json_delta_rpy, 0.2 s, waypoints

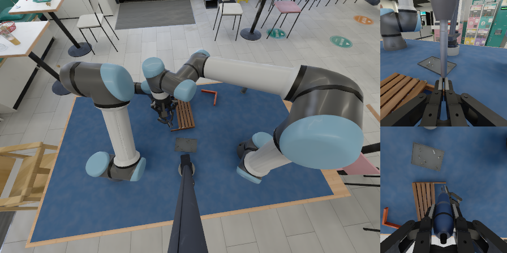R 285 70 259, 0 0 -100, -5 100 0, 30. L 308 79 59, -90 -38 -22, -39 92 0, 2. Camera -99 -8 843, 43 -6 -90, -13 -99 0

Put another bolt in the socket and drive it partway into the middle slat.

{"right": {"position": {"x": -0.8, "y": -0.7, "z": -3.6}, "rotation": {"roll": -0.1, "pitch": 0.3, "yaw": 0.0}, "grip": 0.00}, "left": {"position": {"x": 0.4, "y": 0.1, "z": 1.7}, "rotation": {"roll": -0.2, "pitch": 0.4, "yaw": 0.1}, "grip": 0.00}}
